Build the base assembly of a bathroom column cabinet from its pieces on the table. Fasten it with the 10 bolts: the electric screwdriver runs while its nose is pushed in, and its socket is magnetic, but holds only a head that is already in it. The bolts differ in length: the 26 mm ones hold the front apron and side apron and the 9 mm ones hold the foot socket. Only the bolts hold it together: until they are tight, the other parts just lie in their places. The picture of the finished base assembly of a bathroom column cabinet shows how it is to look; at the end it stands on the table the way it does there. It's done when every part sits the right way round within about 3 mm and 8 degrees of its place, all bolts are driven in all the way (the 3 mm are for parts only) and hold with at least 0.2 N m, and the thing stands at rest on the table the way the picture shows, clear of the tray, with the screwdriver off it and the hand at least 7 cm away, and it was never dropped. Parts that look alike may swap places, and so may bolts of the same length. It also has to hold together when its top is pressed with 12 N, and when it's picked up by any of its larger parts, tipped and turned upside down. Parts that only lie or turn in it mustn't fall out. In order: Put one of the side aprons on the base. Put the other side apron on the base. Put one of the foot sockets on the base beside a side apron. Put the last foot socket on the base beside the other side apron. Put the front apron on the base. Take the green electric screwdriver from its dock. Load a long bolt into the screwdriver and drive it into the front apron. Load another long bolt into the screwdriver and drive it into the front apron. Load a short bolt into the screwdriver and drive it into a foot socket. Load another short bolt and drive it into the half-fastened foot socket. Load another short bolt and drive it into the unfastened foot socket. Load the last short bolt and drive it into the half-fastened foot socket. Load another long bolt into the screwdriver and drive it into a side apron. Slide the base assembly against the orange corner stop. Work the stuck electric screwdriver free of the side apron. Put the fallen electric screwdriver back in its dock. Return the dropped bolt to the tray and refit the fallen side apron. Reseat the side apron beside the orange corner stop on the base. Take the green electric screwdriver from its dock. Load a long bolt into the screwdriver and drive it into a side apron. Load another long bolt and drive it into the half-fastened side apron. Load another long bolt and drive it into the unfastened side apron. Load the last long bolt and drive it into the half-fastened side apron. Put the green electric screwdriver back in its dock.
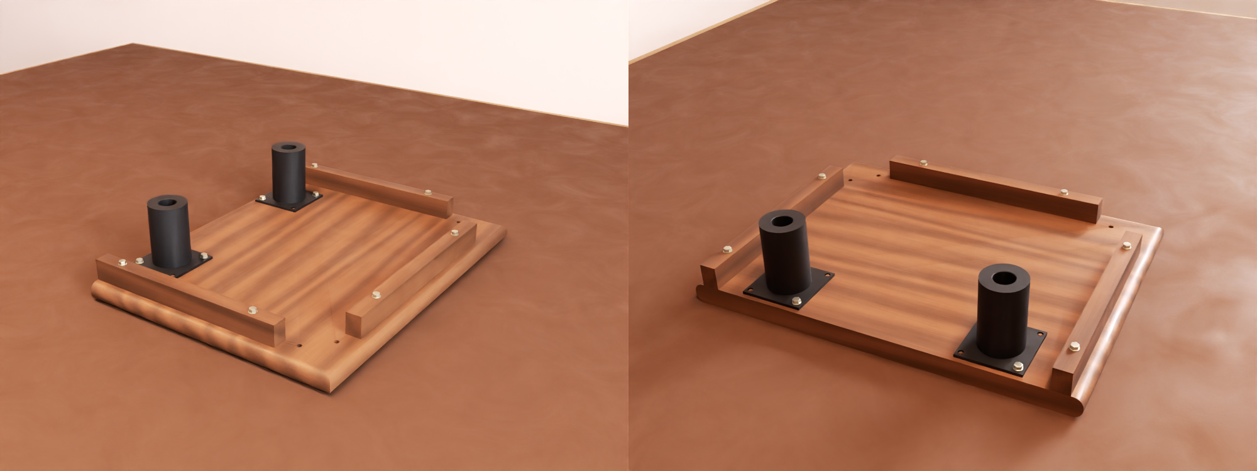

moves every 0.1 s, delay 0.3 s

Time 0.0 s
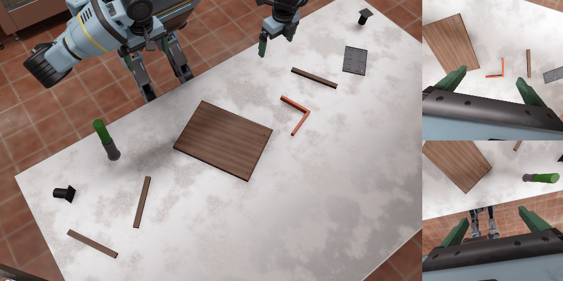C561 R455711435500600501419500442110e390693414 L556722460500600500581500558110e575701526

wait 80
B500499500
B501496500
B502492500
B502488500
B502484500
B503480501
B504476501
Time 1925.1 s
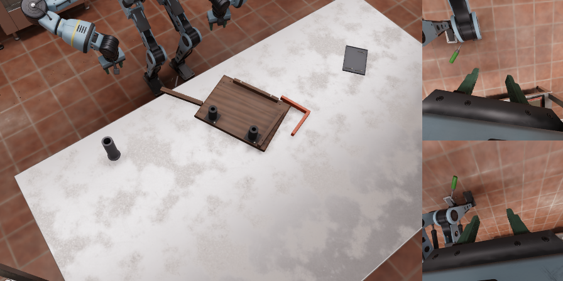C561 R387842533485596523418501443060e327756537 L512846608497597525596496526060e569790648

R503527498501500500500e516505494 L502527501500499503500e536563466
R504524497501499500500e517505494 L502524502e537559467
R505519497500499500500e516502495 L502519502499500503500e537554467
R507512497500498500500e515498496 L502513501e535548469
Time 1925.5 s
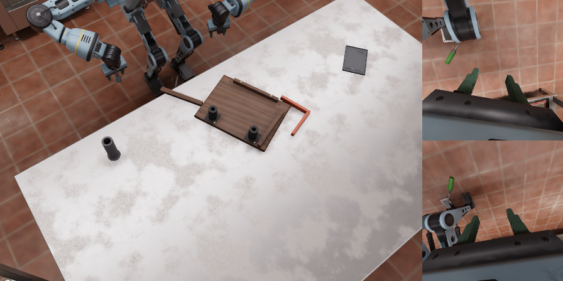C561 R386854533484595525417501444060e329764535 L512858608497596527596496527060e569804647

R507503496e514493498 L502508501499499503500e533541471
Re512486501 Le530532474
R506489497e510484504 L502501502e526525477
Re508491506 Le524522478
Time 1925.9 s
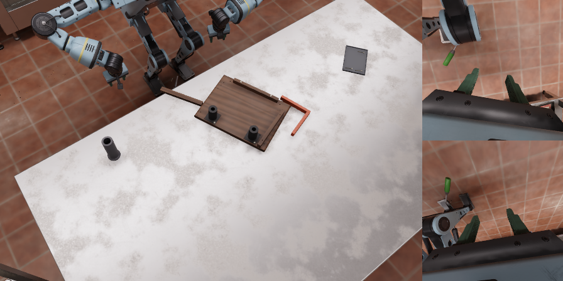C561 R386863533483595527417501445060e331771532 L512865608495596528596497526060e572813645

R502501500e506498507 Le521521480
Re504498508 Le516514484
Le511509488
hold
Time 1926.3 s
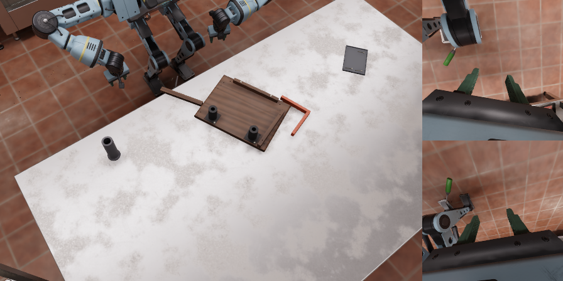C561 R387861532483595525418501443060e333767531 L513865608494596527596498527060e575817642

hold
hold
hold
hold
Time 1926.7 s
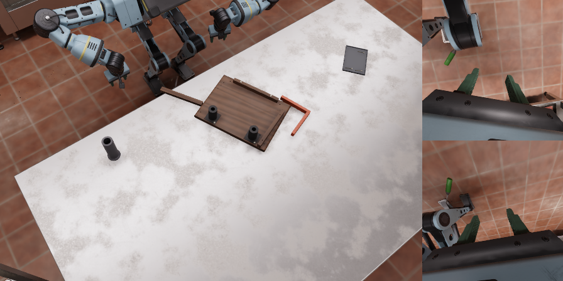C561 R387860532483595525418501443060e333766533 L513865608494596526596499527060e578819639

hold
hold
hold
hold
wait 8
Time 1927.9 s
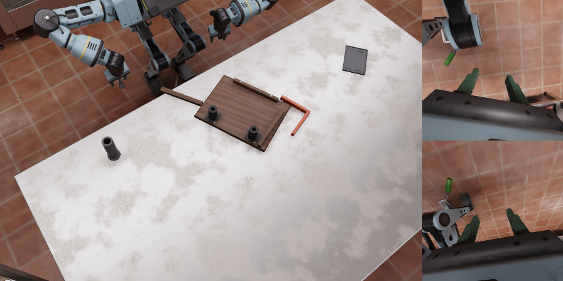C561 R387861532483595526418501443060e333766533 L513865608493596527596499527060e578819639

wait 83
R501502500500501500500 L501502500499498500504
R502507499499502499500 L504504501499493499500
R504515498496503498500 L509508502498485497510
R507525496494505497500 L514513502497475495500
R511533495493507496504 L518516502496469495509
R513539492492508496500 L520517502495467494500
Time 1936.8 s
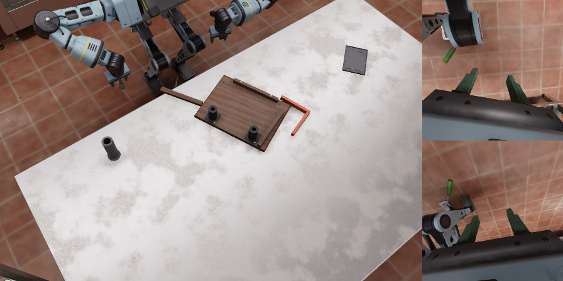C561 R388864532485596524416500445060e333769532 L515867609493597524592498538074e579819644

R514542491491508496500 L520517503495466494510
R514543493492509496500 L520516504496466494500
R515543496494509496500 L520516503496466494507
R516541500498510497500 L518517503496466494500
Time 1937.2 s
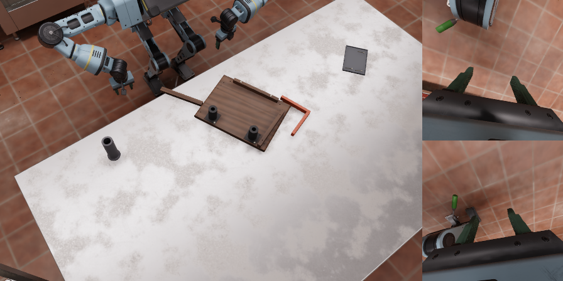C561 R393881528492599514411499455064e334783528 L523874610492599514562494578093e579818659

R519540502503511499500 L516517502496465495500e499495519
R521538504508512500503 L514516501497465496500
R523536508512513501500e518547499 L513516499498466496500
R525534512515513502495 L512517499498465497500
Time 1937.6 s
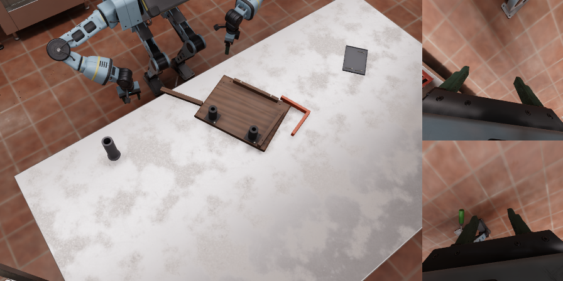C561 R401900528498599512405502470064e337804527 L531882611496600504513496599100e579816670

R527532513517513502500 L509517499499465497500
R526531514517513502500 L507516498500465498500
R526530514516512502505 L506515497500465499500
R525529518515511501500 L505515497500465499500
